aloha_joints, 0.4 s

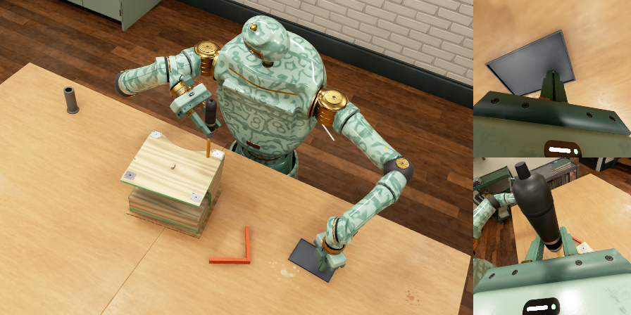R joints 106 31 -46 105 -104 82 -21, 524 -7 405, 23 85 -46, 96 -26 0, 31. L joints 99 69 -91 92 -121 96 135, 543 428 21, 3 -3 -100, 64 77 0, 2. Torso joints 173. Camera 1436 442 1442, -61 -24 -75, -45 89 8
[1.730, 1.197, -1.580, 1.607, -2.120, 1.681, 2.352, 0.02, 1.851, 0.547, -0.811, 1.828, -1.815, 1.435, -0.372, 0.29, 0.173]

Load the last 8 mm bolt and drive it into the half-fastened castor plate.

[1.787, 1.213, -1.556, 1.657, -2.074, 1.739, 2.154, 0.00, 1.856, 0.552, -0.815, 1.847, -1.838, 1.430, -0.331, 0.20, 0.173]
